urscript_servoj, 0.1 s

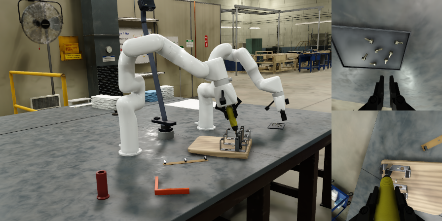R joints 16 3 18 120 -5 41 102, 509 -35 220, 25 12 -96, -87 -42 -28, 33. L joints -76 22 28 128 -10 20 162, 432 708 62, 24 10 -97, -40 92 0, 11. Camera 1361 -1286 538, -71 68 -19, 69 72 -4
servoj([0.2762, 0.0537, 0.3221, 2.0954, -0.0872, 0.7213, 1.7769]) # right
rq_move(162) # right
servoj([-1.3228, 0.3771, 0.4972, 2.2294, -0.1794, 0.3490, 2.8319]) # left
rq_move(223) # left

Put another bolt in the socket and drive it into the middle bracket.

servoj([0.2752, 0.0539, 0.3211, 2.0987, -0.0874, 0.7169, 1.7757]) # right
rq_move(255) # right
servoj([-1.3296, 0.3759, 0.5026, 2.2322, -0.1763, 0.3492, 2.8189]) # left
